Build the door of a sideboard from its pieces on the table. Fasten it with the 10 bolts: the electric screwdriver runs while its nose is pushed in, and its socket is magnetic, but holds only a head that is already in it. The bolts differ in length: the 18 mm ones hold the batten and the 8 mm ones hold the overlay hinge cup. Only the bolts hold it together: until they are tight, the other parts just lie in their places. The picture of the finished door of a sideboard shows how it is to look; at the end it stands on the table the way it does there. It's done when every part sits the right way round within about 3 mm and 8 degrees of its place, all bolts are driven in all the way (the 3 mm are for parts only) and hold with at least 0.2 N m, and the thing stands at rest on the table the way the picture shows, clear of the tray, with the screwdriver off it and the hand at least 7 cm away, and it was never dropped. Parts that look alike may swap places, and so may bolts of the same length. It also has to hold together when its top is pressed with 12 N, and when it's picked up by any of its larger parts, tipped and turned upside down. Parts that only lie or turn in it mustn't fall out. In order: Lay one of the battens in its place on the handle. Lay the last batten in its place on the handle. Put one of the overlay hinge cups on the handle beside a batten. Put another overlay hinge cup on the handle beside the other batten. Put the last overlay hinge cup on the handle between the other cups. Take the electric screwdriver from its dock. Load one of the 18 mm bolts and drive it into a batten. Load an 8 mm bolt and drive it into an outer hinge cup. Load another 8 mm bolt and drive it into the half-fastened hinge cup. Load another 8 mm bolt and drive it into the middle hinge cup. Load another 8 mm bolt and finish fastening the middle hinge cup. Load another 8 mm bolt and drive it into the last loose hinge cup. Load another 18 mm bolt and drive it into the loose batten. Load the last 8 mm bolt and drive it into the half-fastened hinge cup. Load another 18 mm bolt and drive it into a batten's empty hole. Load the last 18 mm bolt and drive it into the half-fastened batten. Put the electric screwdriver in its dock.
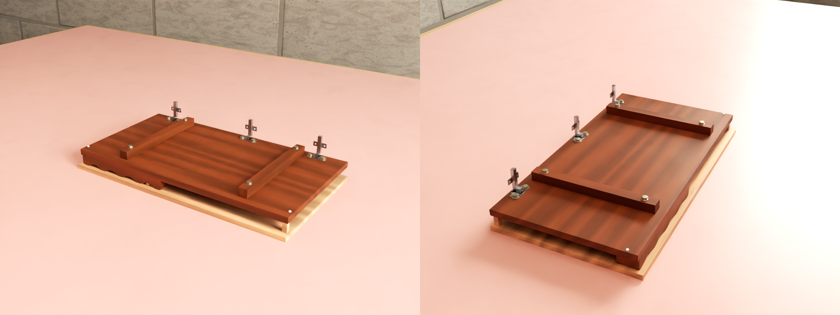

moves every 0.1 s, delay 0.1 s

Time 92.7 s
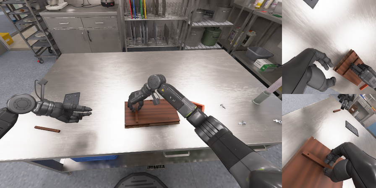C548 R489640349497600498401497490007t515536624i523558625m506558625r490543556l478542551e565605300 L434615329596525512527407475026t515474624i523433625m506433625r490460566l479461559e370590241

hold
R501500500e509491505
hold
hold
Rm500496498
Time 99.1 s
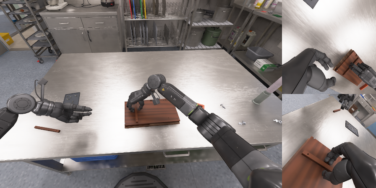C548 R489640349498600498401498490023t515527624i524565625m506565625r490541566l479539559e568603302 L434615329596525512527407475026t515474624i523433625m506433625r490460566l479461559e370590241

hold
Rt500499501
Rt501508499i500496499m500496499r500500499l500500499
Rt501516496i499492498m499492497r500500497l500500498
Rt500501500i500501500m500501500r500500501l500500501
Rl500500501
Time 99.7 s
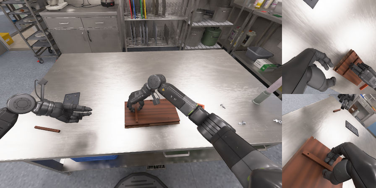C548 R490640349498600498401498490013t516534623i523562624m506562624r490541565l479539558e568603302 L434615329596525512527407475026t515474624i523433625m506433625r490460566l479461559e370590241

Rt499491502m501506502
Rt499493502m500502501
hold
Rt500495501
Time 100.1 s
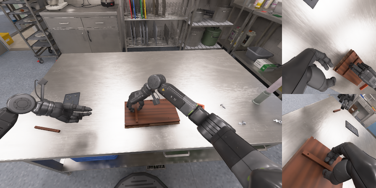C548 R489640349498600498401497490021t515529624i524565625m506566625r490541566l479539559e568603302 L434615329596525512527407475026t515474624i523433625m506433625r490460566l479461559e370590241

hold
hold
hold
hold
hold
hold
hold
Rt500498500
hold
hold
Rt500499501
hold
hold
hold
Rt500499500
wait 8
R501500499500500501500
Rt500499500
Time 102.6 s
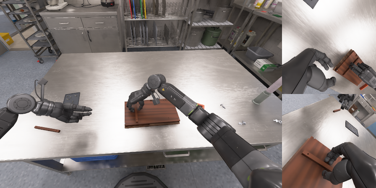C548 R489640349498600498401498490023t515528625i524565625m506566625r490541566l479539559e568603302 L434615329596525512527407475026t515474624i523433625m506433625r490460566l479461559e370590241

hold
Rt500500499
Rt500500499
Rt501500500
Rt500500501
R500498499
R501500499
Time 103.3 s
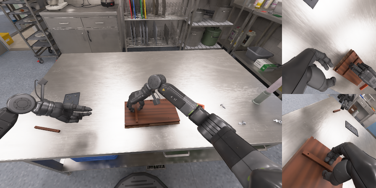C548 R490640349497600498401497490023t515528624i524565625m506566625r490541566l479539559e568603302 L434615329596525512527407475026t515474624i523433625m506433625r490460566l479461559e370590241

hold
hold
Rt501500500
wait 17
Rt501500499
hold
hold
hold
R500498499
Rt501500501
hold
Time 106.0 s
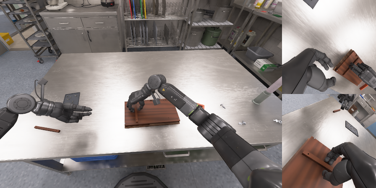C548 R489640349497600498401497490022t515528624i524565625m506566625r490541566l479539559e568603302 L434615329596525512527407475026t515474624i523433625m506433625r490460566l479461559e370590241

R501500500t500500501
hold
Rt499500500
hold
hold
hold
Rt498500500
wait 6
Rt498500500
hold
hold
R501499500 Li500499500
R501493499t498499500 L498500499501502502500t501494499i500502500m500503499
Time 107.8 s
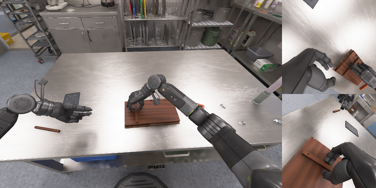C548 R489640349497600498401497490022t515529624i524565625m506566625r490541566l479539559e568603302 L434615329596525512527407475026t515474624i523433625m506433625r490460566l479461559e370590241

R501485499 L495500499503503503500t501487497i500506499m500506498r500499498l500500498
R501475499t501500500 L490501499504506505500t502480494i499510498m500509497r500500497
R505469498501499499500 L487502498506507507500t500504501i500499500m500498501r500500501l500500501
R519468496504496498500 L484503498507510510500
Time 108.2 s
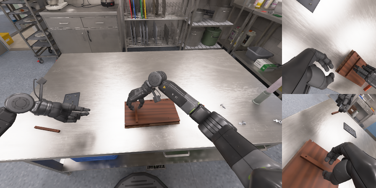C548 R490634349497600498401497490023t514528624i524565625m506566625r490541566l479539559e568601303 L431616329596529507530409470005t516459621i523440624m506440623r490460564l478460557e370589241

R534471494506493497500 L482505497509511511500
R547477492507492496500 L480504498509513512500
R553481490505493495500 L478505498510513513500
R556484488503495496500 L477504499510513513500
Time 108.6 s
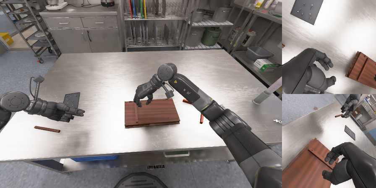C548 R506623347502600508402504481022t515528624i524565625m506566625r490541566l479539559e582596302 L422618328589545495537420452024t515472624i523434625m506434625r490460566l479461560e368586241

R554485487500497497500 L478505498510513512500
R552486487498500498500 L478505498510513513500
R549487487497502500500 L478505497510513513500
R544488486496503501500 L479505497509513513500
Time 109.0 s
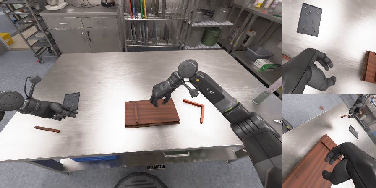C548 R524618343505600507402506479022t515528624i524565625m506566625r490541566l479539559e593593297 L413621328580558488540433438024t515472624i523434625m506434625r490460566l479461560e366583239

R541489486496504502500 L479505497509513513500
R536492487496505503500 L479505497510513512500
R531493489496506504500 L479505496510513512500
R525495491496505504500 L479505496510513512500
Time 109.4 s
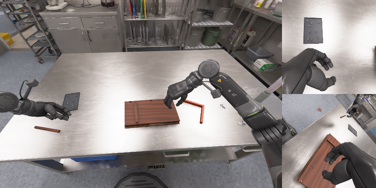C548 R539614338501600503401502484022t515528624i524565625m506566625r490541566l479539559e605591289 L404623327567573483537448423024t515472624i523434625m506434625r490460566l479461560e365580237

R519495492497504503500e512499486 L479505497510513513500
R514496494498503502500 L478506497510513513500
R508497496 L478506497510513513500
R504499499499501501500 L478506497510513513500
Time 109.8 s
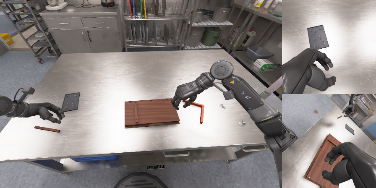C548 R546612335498600499401497490022t515528624i524565625m506566625r490541566l479539559e611590283 L395626326550585483530465411024t515472624i523434625m506434625r490460566l479461560e363575234

L478505497510513512500
R501500500 L478506497510513512500
L479506497510513512500
L479506496510513513500
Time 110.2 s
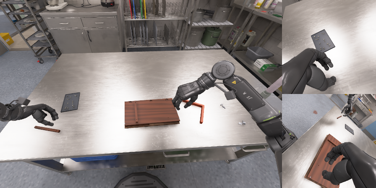C548 R546612335497600498401497490022t515528624i524565625m506566625r490541566l479539559e612590282 L386628325532594488517481403024t515472624i523434625m506434625r490460566l479461560e361568230

L479506495510513513500
L479506496509512512500
L480506497509512511500
L482505497508511511500
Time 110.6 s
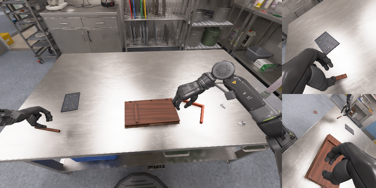C548 R546612335497600498401497490022t515528624i524565625m506566625r490541566l479539559e612590282 L378631324515599496502495400024t515472624i523434625m506434625r490460566l479461560e360553230

L483505497508510510500
L486508497507508508500
L488513498505506506500
L494517498503504504500
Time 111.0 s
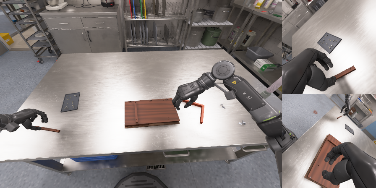C548 R546612335497600498401497490022t515528624i524565625m506566625r490541566l479539559e612590282 L371634323502600505489505401024t515472624i523434625m506434625r490460566l479461560e360545231

L498518499
L500514500
L501508500
L500503500
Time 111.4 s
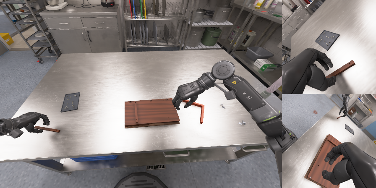C548 R546612335497600498401497490022t515528624i524565625m506566625r490541566l479539559e612590282 L370641323500600506486506401024t515472624i523434625m506434625r490460566l479461560e360554229

hold
hold
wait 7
L501500500
L501502501
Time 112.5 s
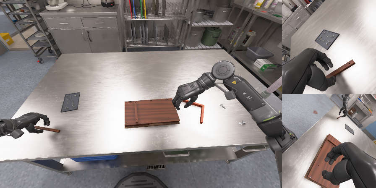C548 R546612335497600498401497490022t515528624i524565625m506566625r490541566l479539559e612590282 L370641323500600506486506401024t515472624i523434625m506434625r490460566l479461560e360554229

L502504501500500501500
L501505501
L502505501
L501505501
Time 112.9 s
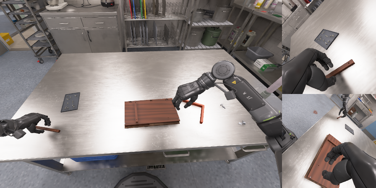C548 R546612335497600498401497490022t515528624i524565625m506566625r490541566l479539559e612590282 L370642323499600506486506401024t515472624i523434625m506434625r490460566l479461560e360558228

L501504500
L500504500
L500503500
L501503500
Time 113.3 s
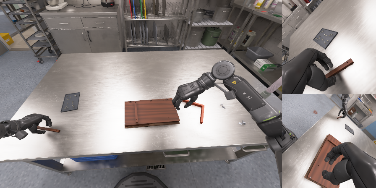C548 R546612335497600498401497490022t515528624i524565625m506566625r490541566l479539559e612590282 L370645323499600506486506401024t515472624i523434625m506434625r490460566l479461560e360561228

L501503500
L501504500
L500504500
L501499499
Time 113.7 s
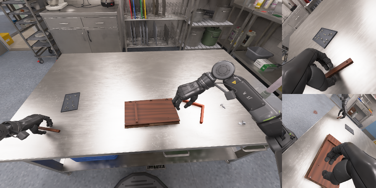C548 R546612335497600499401497490022t515528624i524565625m506566625r490541566l479539559e612590282 L370646323499600507486506401024t515473624i523434625m506434625r490460566l479461560e361564227

hold
L501499500
hold
hold
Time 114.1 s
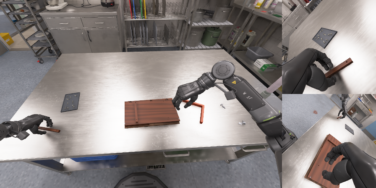C548 R546612335497600498401497490022t515528624i524565625m506566625r490541566l479539559e612590282 L370646323499600506486506401024t515473624i523434625m506434625r490460566l479461560e361563227

hold
Lt499500500
Lt499496500i500502500m500503500
Lt500494500i500503500m500505500
Li500503500
Lt500495500i500503500m500505500
Lt500496500i500503500m500505500
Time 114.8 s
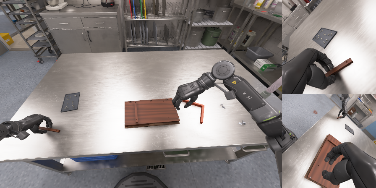C548 R546612335497600498401497490022t515528624i524565625m506566625r490541566l479539559e612590282 L370646323499600506486506401015t515468624i523437625m506439625r490460566l479461560e361563227

Lt500496500i500504500m500505500
Lt500496500
Lt500500499i500504501m500500499
Lt500497499i500499500m500502499
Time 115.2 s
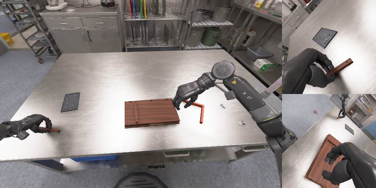C548 R546612335497600499401497490022t515528624i524565625m506566625r490541566l479539559e612590282 L370646323499600506486506401010t515466625i523441625m506442626r490460566l479461560e361563227

Lt500493498i500501499m500504498r500500499l500500499
Lt501488497i500502498m500506498r500500497l500500497
Lt501487496i499504498m500506497l501500497
Lm500507497r500500497
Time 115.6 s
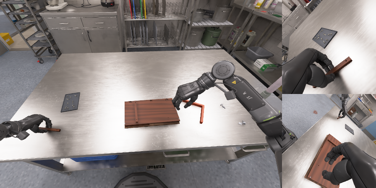C548 R546612335497600498401497490022t515528624i524565625m506566625r490541566l479539559e612590282 L370646323499600506486506401008t515464624i524440625m506442625r490460564l478460558e361563227

Lt500490497i499505499r500500497l501499498
Ll500500498
Lr500500497l500500498
Lr500500497l500500498
Ll500499498
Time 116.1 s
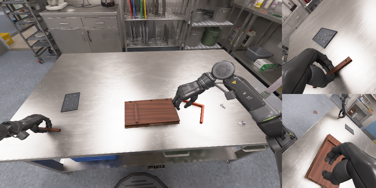C548 R546612335497600498401497490022t515528624i524565625m506566625r490541566l479539559e612590282 L370646323499600506486506401007t515464624i523441625m507442625r490460560l479460554e361563227

Lr500499497l500499498
Ll500499498
Lm499506498
Lr500499499l500499499
Lt501489496l500499499
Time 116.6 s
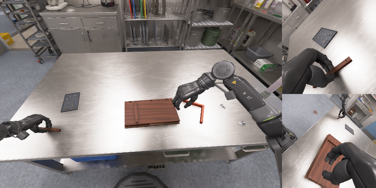C548 R546612335497600498401497490022t515528624i524565625m506566625r490541566l479539559e612590282 L370646323499600506486506401008t515464624i523441625m506442625r490459557l479459552e361563227

Lr500499499
Lr499499499
hold
Lt500489497r499499499
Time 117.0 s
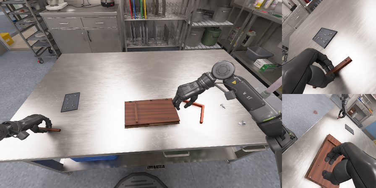C548 R546612335497600498401497490022t515528624i524565625m506566625r490541566l479539559e612590282 L370646323499600506486506401007t516464624i523441625m506442626r490458556l478458551e361563227

hold
Lr500499500
hold
hold
hold
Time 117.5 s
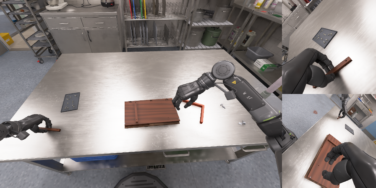C548 R546612335497600498401497490022t515528624i524565625m506566625r490541566l479539559e612590282 L370646323499600506486506401007t515464624i523441625m506442626r490457556l478458551e361563227

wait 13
R504500500 L500495500
R510500500500499500500 L500489500
R519500499 L500482500
R527501499500499499500 L502476499
R533501499499499499500 L509471500500499497500
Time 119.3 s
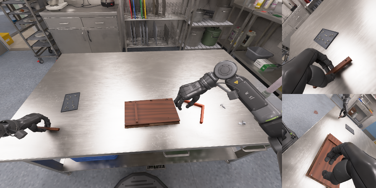C548 R549613335497600498401497489022t515528624i524565625m506566625r490541566l479539559e614589281 L370643323499600506486506401007t515464624i523441625m506442626r490457556l478458551e360559228

R537500499 L517467501500498493500t499490496
R536499498 L530468504499496488500
R533499498 L541471505499495484500
R527499498501501501500 L551476507499496481500
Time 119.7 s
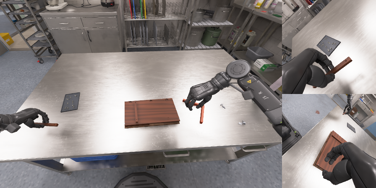C548 R563613334498600498401497489022t515528624i524565625m506566625r490541566l479539559e619585276 L376631324507600506489507401007t515464624i523441625m506442626r490457556l478458551e360544231

R521498499 L554481509499498481500t500490497
R515498499 L555485511499501482500
R510499500500501500500 L553488512499503484500
R505500500 L551489514500504485500
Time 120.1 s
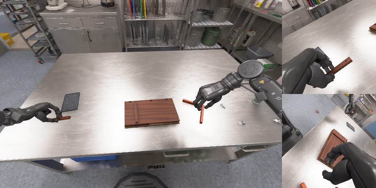C548 R571612334496600499401496489022t515528624i524565625m506566625r490541566l479539559e622582272 L397623327531595505494507400008t515464624i523441625m506442626r490457556l478458551e360553229

L555489515500506486500
L556489515500508487500
L557489515501510488500
L557490514501510489500
